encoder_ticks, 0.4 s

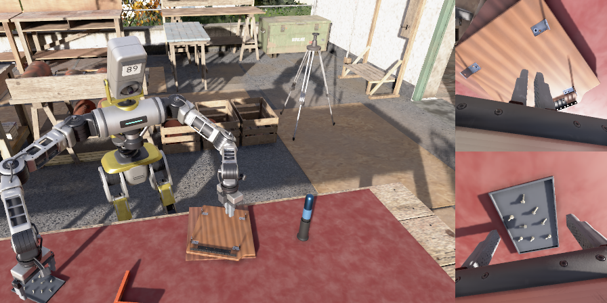R joints 80 59 -99 63 -91 79 -33, 471 -486 40, -11 -9 -99, 62 -78 0, 110. L joints 64 28 -54 68 -121 101 126, 554 223 92, 0 1 -100, 99 12 0, 12. Torso joints 373. Base. Camera 1394 -281 1005, -73 43 -53, 50 86 0
2960,2715,919,2760,1011,2943,1669,110,2775,2364,1434,2818,672,3193,3487,12,373,0,0,2048

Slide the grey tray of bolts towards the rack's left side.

2932,2704,917,2745,1011,2914,1667,110,2775,2364,1434,2818,672,3193,3487,12,373,0,0,2048
